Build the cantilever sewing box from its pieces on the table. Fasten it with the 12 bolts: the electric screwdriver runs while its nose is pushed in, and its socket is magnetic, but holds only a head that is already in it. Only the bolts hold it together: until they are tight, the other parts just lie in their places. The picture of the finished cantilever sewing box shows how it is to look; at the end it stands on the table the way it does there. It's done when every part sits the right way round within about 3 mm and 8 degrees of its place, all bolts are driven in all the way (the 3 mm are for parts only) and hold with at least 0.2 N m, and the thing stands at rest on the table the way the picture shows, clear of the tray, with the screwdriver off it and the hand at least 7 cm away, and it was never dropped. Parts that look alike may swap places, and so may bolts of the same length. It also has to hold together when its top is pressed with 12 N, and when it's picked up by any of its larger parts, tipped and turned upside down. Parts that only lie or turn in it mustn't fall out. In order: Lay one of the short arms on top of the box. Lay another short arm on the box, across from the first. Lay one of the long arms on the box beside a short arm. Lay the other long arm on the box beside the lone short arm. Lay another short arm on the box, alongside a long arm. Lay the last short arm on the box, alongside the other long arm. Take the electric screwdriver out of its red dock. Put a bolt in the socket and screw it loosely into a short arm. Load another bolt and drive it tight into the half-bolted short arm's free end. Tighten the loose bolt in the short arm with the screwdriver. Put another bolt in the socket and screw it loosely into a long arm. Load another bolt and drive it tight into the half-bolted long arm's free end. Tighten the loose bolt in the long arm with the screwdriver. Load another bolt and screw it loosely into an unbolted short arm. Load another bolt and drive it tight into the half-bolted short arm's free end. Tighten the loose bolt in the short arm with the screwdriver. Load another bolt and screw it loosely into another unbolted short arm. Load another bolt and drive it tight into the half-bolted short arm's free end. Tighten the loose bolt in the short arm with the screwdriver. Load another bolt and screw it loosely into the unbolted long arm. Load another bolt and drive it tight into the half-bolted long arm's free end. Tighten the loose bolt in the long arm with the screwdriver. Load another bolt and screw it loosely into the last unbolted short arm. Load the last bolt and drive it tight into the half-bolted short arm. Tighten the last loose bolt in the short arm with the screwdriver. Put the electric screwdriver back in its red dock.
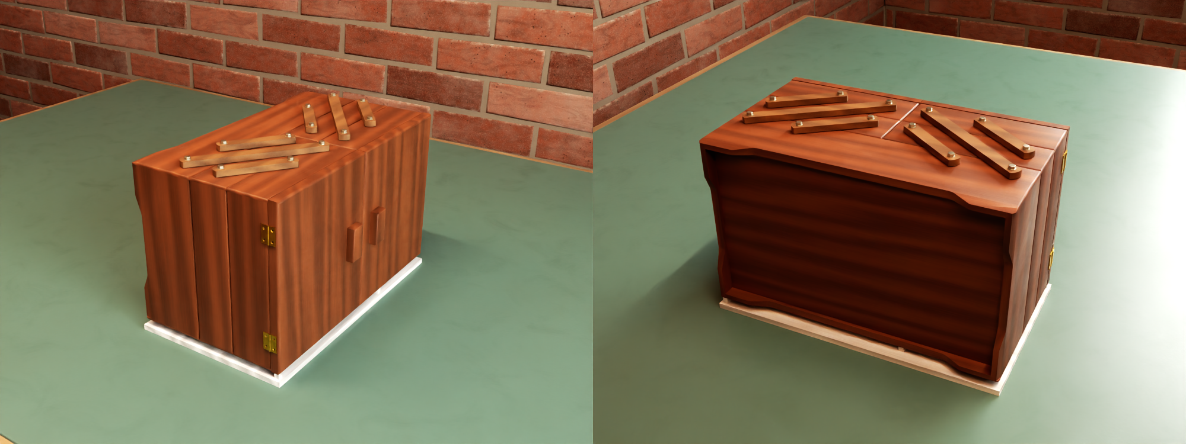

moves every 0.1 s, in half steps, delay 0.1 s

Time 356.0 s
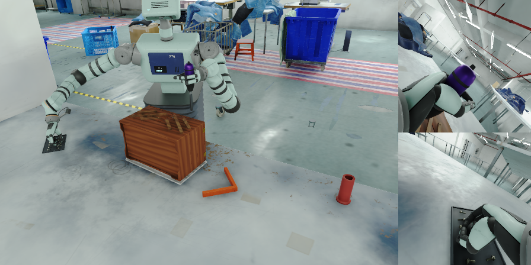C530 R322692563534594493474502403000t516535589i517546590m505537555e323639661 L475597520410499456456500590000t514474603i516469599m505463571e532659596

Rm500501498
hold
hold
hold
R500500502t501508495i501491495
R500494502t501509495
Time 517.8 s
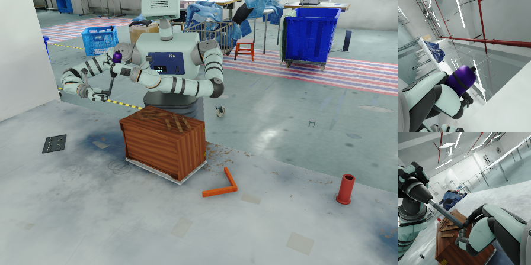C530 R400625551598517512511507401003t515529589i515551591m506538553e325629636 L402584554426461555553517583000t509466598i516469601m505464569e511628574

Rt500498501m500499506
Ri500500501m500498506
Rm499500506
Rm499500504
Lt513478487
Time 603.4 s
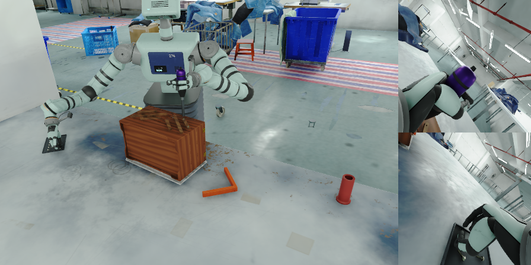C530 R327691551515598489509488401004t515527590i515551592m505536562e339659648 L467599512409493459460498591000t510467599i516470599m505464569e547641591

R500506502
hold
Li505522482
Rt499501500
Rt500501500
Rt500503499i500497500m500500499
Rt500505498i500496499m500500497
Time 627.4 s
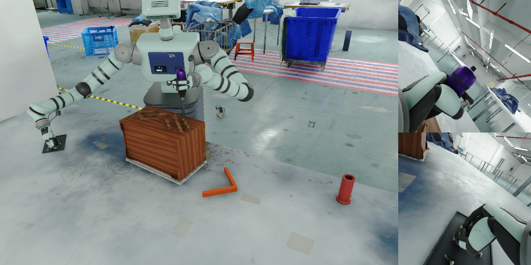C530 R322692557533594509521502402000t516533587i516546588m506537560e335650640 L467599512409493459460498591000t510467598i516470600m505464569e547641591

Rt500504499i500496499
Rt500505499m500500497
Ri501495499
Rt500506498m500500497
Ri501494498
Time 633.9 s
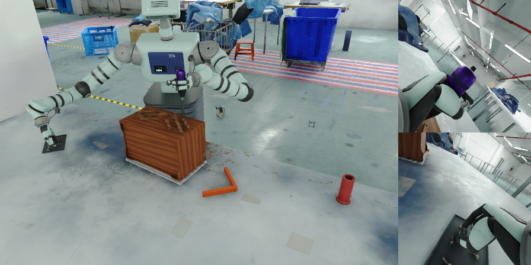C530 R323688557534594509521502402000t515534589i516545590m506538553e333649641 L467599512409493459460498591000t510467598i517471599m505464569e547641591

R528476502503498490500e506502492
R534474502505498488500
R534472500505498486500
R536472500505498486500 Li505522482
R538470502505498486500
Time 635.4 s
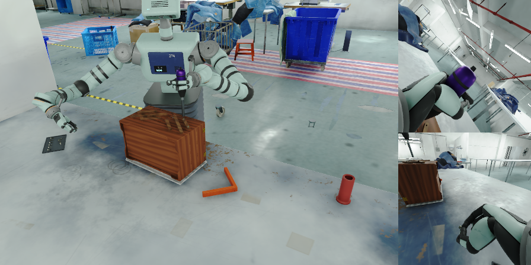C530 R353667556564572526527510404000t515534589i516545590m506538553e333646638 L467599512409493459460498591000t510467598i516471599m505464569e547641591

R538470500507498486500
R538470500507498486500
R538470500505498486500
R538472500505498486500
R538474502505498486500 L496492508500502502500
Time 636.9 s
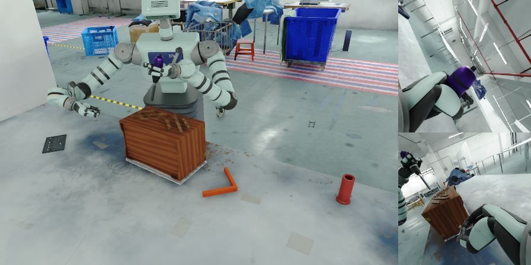C530 R385645556584536540537515408000t515534589i516545590m506538553e337647630 L440585532408463487491488599000t510467598i517471599m505464569e524651587

R538470502505498486500 L434476544501520522500i505522482e418528510
R538472502505498486500 L434482542501522522500
R538474502505500488500 L434490542501522522500
R538474500505500488500 L440502537501518520500
R538474500505498486500 L447512529501516518500
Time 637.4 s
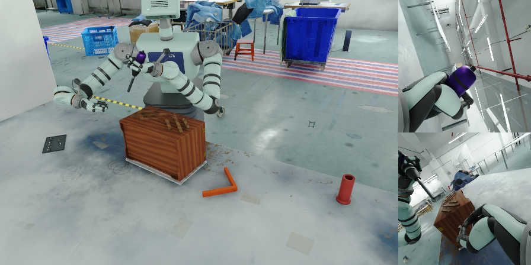C530 R395637555587523543540515410000t515534589i516545590m506538553e340649627 L422582543417444503513487598000t510466598i516471600m505464569e503658592

R538474502505498488500 L461518518501512514500
R536474502505500488500 L476522509500508508500
R530480502503500490500 L490520505
R522486503504500494500 L496512502
R512490501502500496500 L498504504
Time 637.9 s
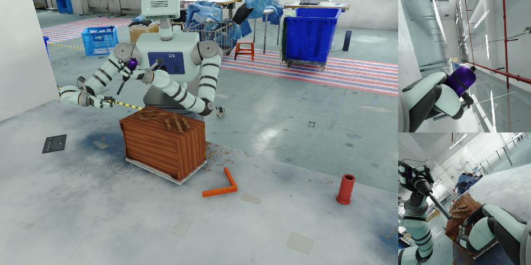C530 R403632555589512545543515411000t515534589i516545590m506538553e343650625 L415587545422438508520487597000t510467598i516471599m505464569e499661596

L500498504
hold
hold
L502496502498500500500
hold
hold
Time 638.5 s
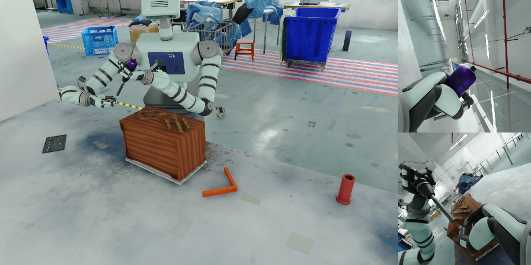C530 R404632555589511545543515411000t515534589i516545590m506538553e344650625 L415588545422438509520488597000t510467598i517471599m505464569e499662596

L502494504
hold
hold
hold
hold
hold
hold
hold
hold
hold
Li505522482
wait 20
L502498502
L500502502
L498506502
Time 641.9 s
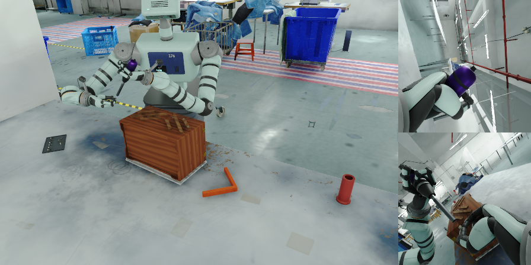C530 R404632555589511545543515411000t515534589i516545590m506538553e344650625 L415588545422438509520488597000t510466598i517471599m505464569e499662597

Rt502510494 L500506502
L500504504
hold
L502496502
hold
hold
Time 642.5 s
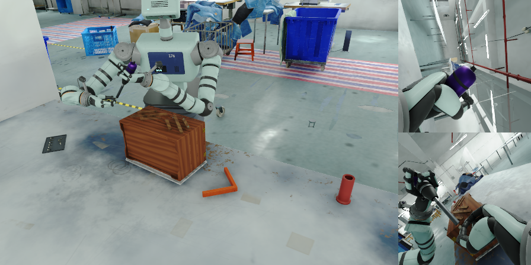C530 R404632555589511545543515411000t515534589i516545590m506538553e344650625 L414590545422438509520488597000t510466598i517471599m505464569e499663597

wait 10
Li505521482
hold
hold
hold
hold
hold
hold
L502496504
L502498504
L500500504
L500500504
L500500504
L500500502
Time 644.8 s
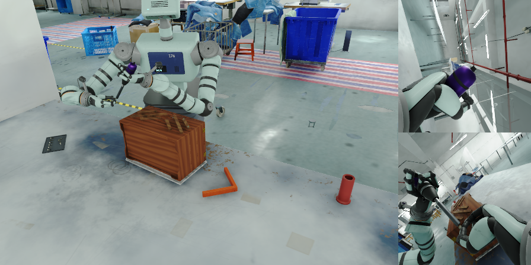C530 R404632555589511545543515411000t515534589i516545590m506538553e344650625 L414591546422438509520488597000t510467598i517471599m505464569e498663598

L500500502
hold
hold
L498494506
L496492508
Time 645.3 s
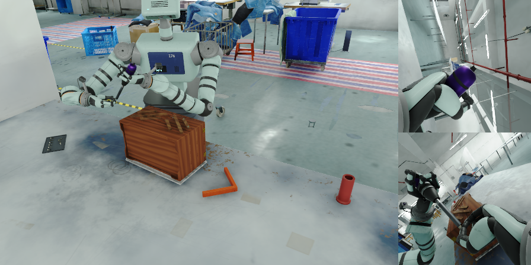C530 R404632555589511545543515411000t515534589i516545590m506538553e344651625 L413592546422438509520488597000t510467598i517471599m505464569e498663598

L494492508
L496492508
hold
hold
hold
Li505521483
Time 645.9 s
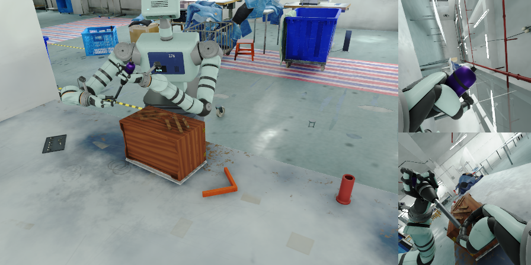C530 R404632555589511545543515411000t515534589i516545590m506538553e344651625 L412591547422438509520488597000t510466598i517471599m505464569e497663599

hold
hold
Li505522482
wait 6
L496492506498500496500
L487488515493498488500
L481486521489496483500
L479488521487494481500
L479490521485494481500e507478476
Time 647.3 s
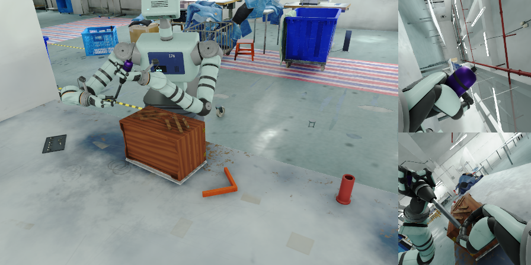C530 R404632555589511545543515411000t515534589i516545590m506538553e344651625 L409590550416447511517493598000t510466598i517471599m505464569e496661596

L479490521485496479500
R504496502 L485492517489496483500
hold
R502496504 L500494504
hold
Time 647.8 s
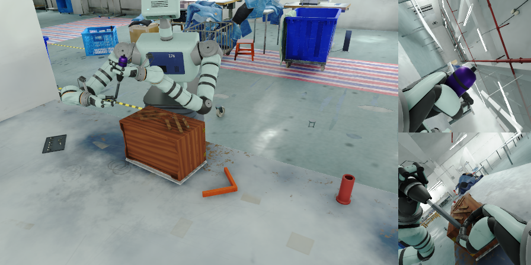C530 R404631555589511545543515411000t516534589i516545590m506538553e344651625 L404589553409459512513500599000t510466598i517471599m505464569e497657592

L502496502500500498500
hold
hold
L502496508496510500500
L503498516488532501500
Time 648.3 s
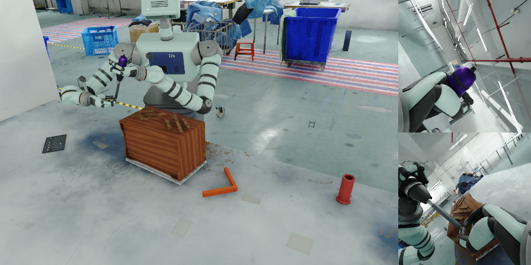C530 R404631555589511545543515411000t516534589i516545590m506538553e344651625 L404589554410460515516502599000t510466598i517471599m505464569e499656591

L505500522480550499500
L509500520478556501500
L513500513480558501500
L515500511480558501500e531356450
L517500509482548501500t515481491
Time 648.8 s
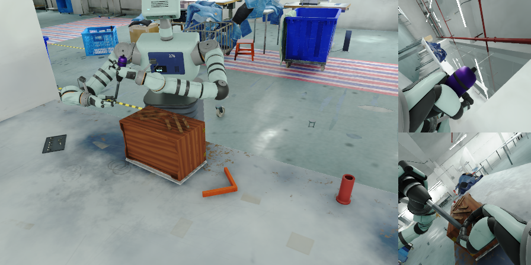C530 R404631555589511545543515411000t515534589i516545590m506538553e344651625 L406590559430465563560519577000t510466598i517471599m505464569e517624573

L509500510488528499500
L504496504
hold
hold
hold
hold
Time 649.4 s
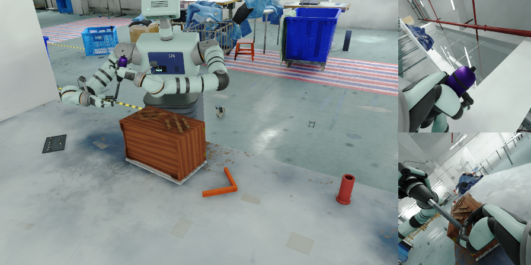C530 R404631555589511545543515411000t515534589i516545590m506538553e344651625 L407590560438469572569522569000t510466598i517471599m505463569e517618572

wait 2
Rt501507496i501493496
Rt500502499i500498499
Rt500499500i500501500
Rt500498500i500502500
Rt500497500i500502500
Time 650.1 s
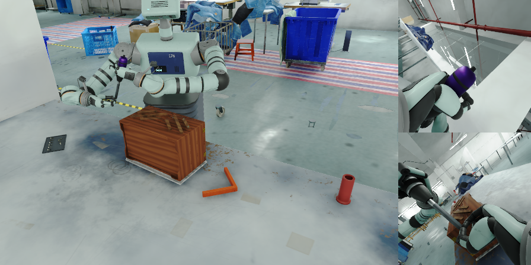C530 R404631555589511545543515411000t515534589i516546591m506538553e344651625 L407590560438469572569522569000t510466598i517472599m505463569e517618572

Rt500497500i500503500
Rt500496500i499504500
Ri499504500 Li505521483
hold
Ri500501500m500500501 L502496504498500500500
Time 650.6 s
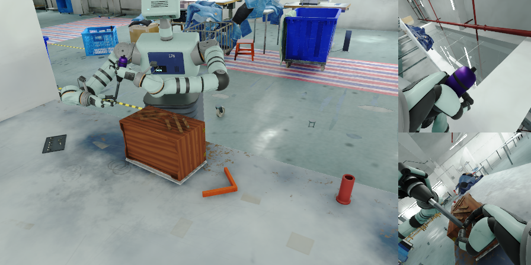C530 R404631555589511545543515411003t515529589i515551591m506538553e344651625 L407590560438469572569522569000t510466597i517471599m505463569e517618572

Rt500499501i500500501m500499505 Li505522482
Rt500498501i500500501
Rm500500505
Rm500500505 Li505522481
Rm500500505
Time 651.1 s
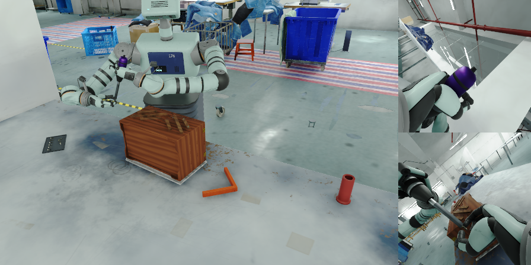C530 R404631555589511545543515411004t515527590i515551592m506537559e344651625 L407590560439469573569523568000t510466598i517471599m505464569e516618572

hold
Ri500501500
hold
hold
hold
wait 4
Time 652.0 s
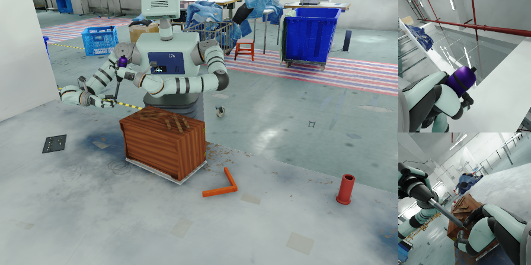C530 R404631555589511545543515411005t515527590i515552592m506537562e344651625 L407590560439469573569523568000t510466597i517471599m505463569e516618572

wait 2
R500496500 L504494504i505521482
R494496498 L506490504
R492494492498500502500 L510480501
R493492480494502506500e511490477 L518470499500498498500
R504490466491506511500 L532462492500494494500
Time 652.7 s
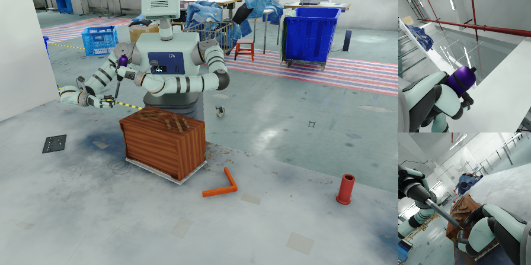C530 R402631553589513544543514411005t515527590i515552592m506537562e344649623 L408588560438469572569522569000t510466597i517471599m505463569e519616572

R530490456485508517500 L549460483499490490500
R552492453479510521500 L563464475499488488500
R570492452475512523500 L572474468499486486500
R578494454475514523500 L576486464501486484500
R580494456475514523500 L578490462501486484500
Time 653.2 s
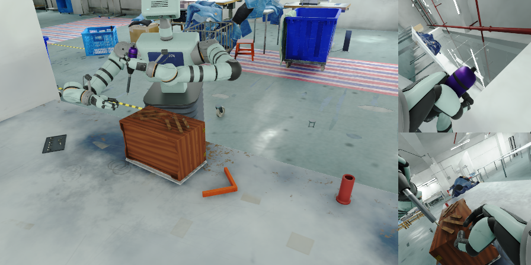C530 R413631540588535533534505406005t515527590i515552592m506537562e352646612 L423581553428476564563514576000t510466597i517471599m505463569e536603575

R582496459475514523500 L578498460501484484500i505521482
R584496463475514523500e554496461 L576504460501484484500
R586496465475514523500 L576510460499486484500
R588498465475512523500 L576516460499486484500
R586498465475512521500 L568524464501486486500
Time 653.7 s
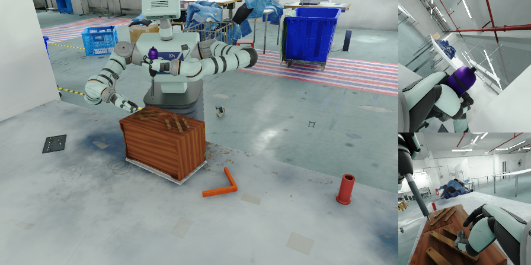C530 R436632527580559513523490403005t515527590i515552592m506537562e366643601 L444583540416486553553505585000t510466597i517472599m505463569e552594584

R584496469477512521500 L557532471501488486500
R571496476481512519500 L541536478499490488500
R549496483485510513500 L523536487499492490500
R530496492490506507500 L508530494t516481492
L500518500500498496500
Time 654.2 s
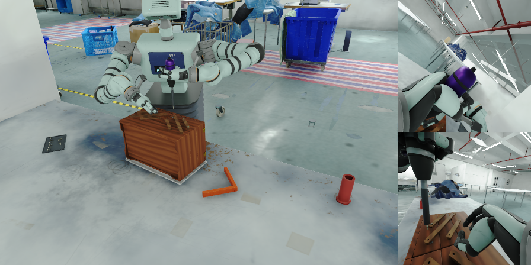C530 R454633519569572495517477404005t515527590i515552592m506537562e378640595 L457594532410494544544499590000t510466597i517472599m505463569e557594588

R500496502498500500500 L498506504
hold
L498496504
hold
R498496504
hold
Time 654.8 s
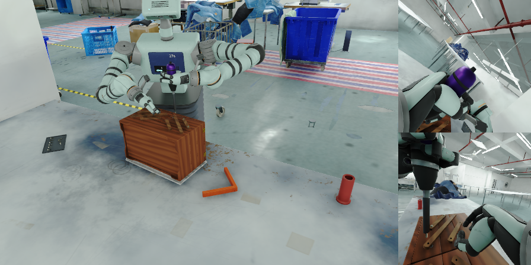C530 R455633519569572494517476405005t515527590i515552592m506537562e378640595 L457596532410494543543498590000t510466598i517471599m505463569e557595588

hold
hold
hold
hold
hold
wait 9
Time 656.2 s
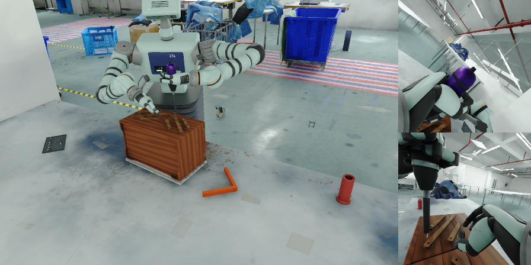C530 R455633519569572494517476405005t515527590i515552592m506537562e378640595 L457596532410494543543498590000t510466598i517471599m505463569e557595588

hold
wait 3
Li505521482
hold
hold
hold
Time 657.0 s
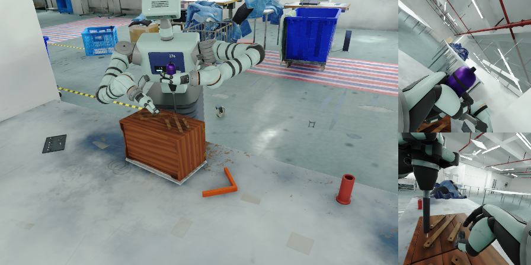C530 R455633519569572494517476405005t515527590i515552592m506537562e378640595 L457596532410494543543498590000t510466598i517471599m505463569e557595588

hold
hold
hold
hold
hold
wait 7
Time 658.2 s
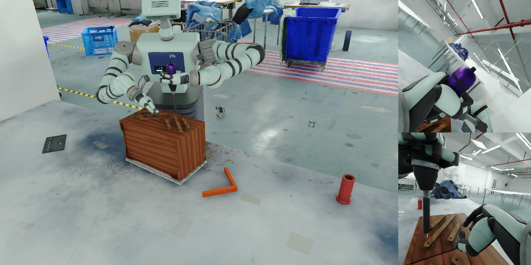C530 R455633519569572494517476405005t515527590i515552592m506537562e378640595 L457596532410494543543498590000t510466598i517471599m505463569e557595588

hold
hold
hold
hold
hold
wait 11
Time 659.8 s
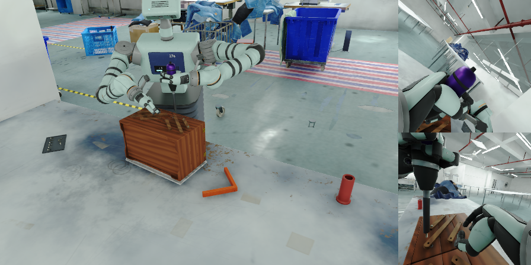C530 R455633519569572494517476405005t515527590i515552592m506537562e378640595 L457596532410494543543498590000t510466598i517471599m505463569e557595588

hold
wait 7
L494500502
L490506503
L490508505
L496504504
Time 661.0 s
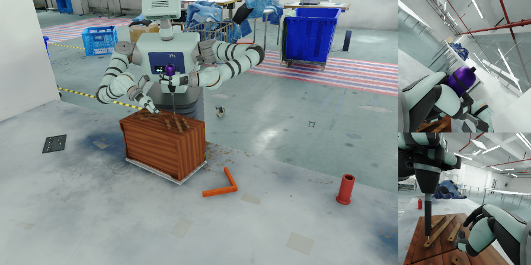C530 R455633519569572494517476405005t515527590i515552592m506537562e378640595 L456598532410494543543498590000t510466598i517471599m505463569e556596587

L498500502i505521483
L498500502
L498500504
Li505522482
L498498502
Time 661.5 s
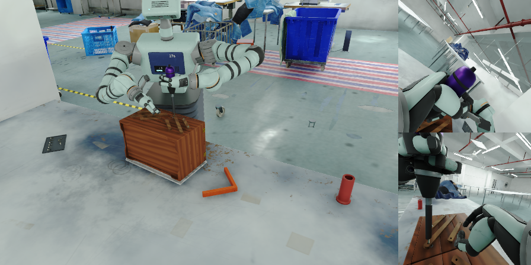C530 R455633519569572494517476405005t515527590i515552592m506537562e378640595 L456599532410494543543498590000t510466598i517471599m505463569e556596587

hold
L498496504
hold
hold
hold
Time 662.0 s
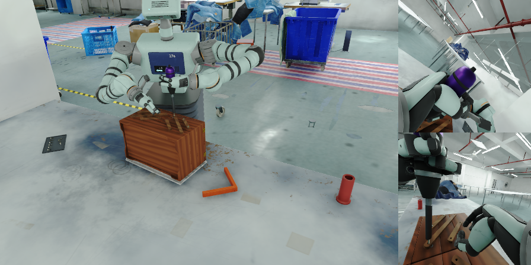C530 R455633519569572494517476405005t515527590i515552592m506537562e378640595 L456599532410494543543498590000t510465598i517471599m505463569e556597587

hold
hold
hold
hold
hold
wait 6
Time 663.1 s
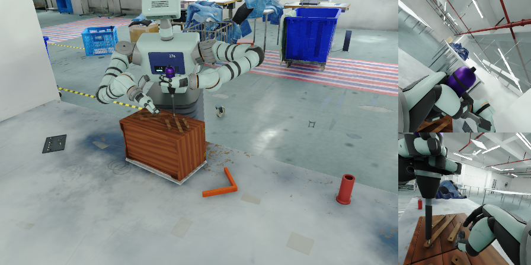C530 R455633519569572494517476405005t515527590i515552592m506537562e378640595 L456599532410494543543498590000t510465598i517471599m505463569e556597587

hold
hold
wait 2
L498498502
hold
hold
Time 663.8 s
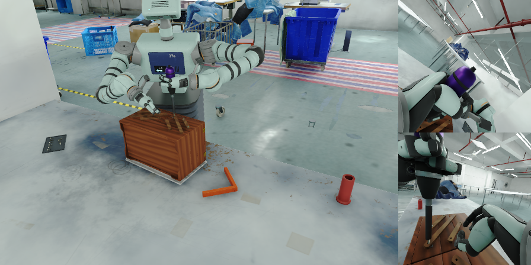C530 R455633519569572494517476405005t515527590i515552592m506537562e378640595 L456599532410494543543498590000t510465598i517471599m505463569e556597587

Li505522482
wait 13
L498496504
L498498504
hold
hold
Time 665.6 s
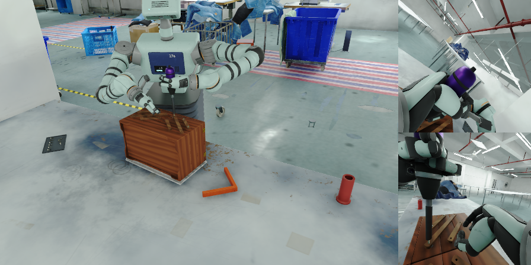C530 R455633519569572494517476405005t515527590i515552592m506537562e378640595 L456600532410494543543498590000t510465598i517471599m505463569e556597587

hold
hold
hold
hold
hold
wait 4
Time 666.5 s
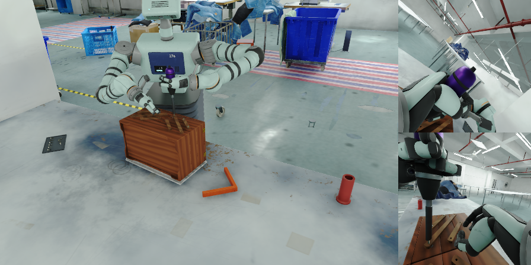C530 R455633519569572494517476405005t515527590i515552592m506537562e378640595 L456600532410494543543498590000t510466598i517471599m505463569e556597587

hold
Li505522482
hold
hold
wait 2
L496496502
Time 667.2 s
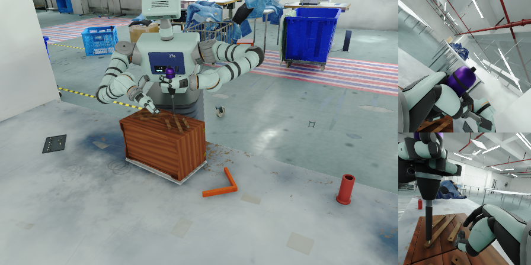C530 R455633519569572494517476405005t515527590i515552592m506537562e378640595 L456600532410494543543498590000t510465598i517471599m505463569e556597587

L494496502
L492496502
L492496502
L492498504
L494498504
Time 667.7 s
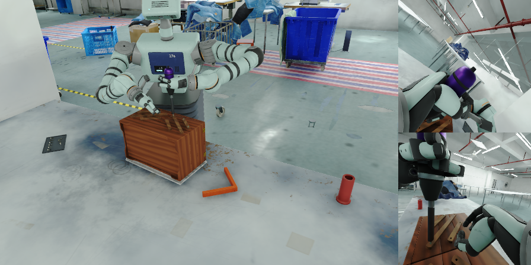C530 R455633519569572494517476405005t515527590i515552592m506537562e378640595 L454600532410494543543498590000t510465598i517471599m505463569e555597586

L496498502
L496500502
L498502504
L500502502
L502502500
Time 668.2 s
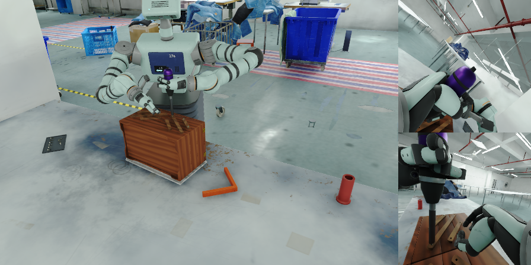C530 R455633519569572494517476405005t515527590i515552592m506537562e378640595 L454601531410495543543498590000t510465598i517471599m505463569e555598586

L504502498
L508500496
L508500494
L506500498
hold
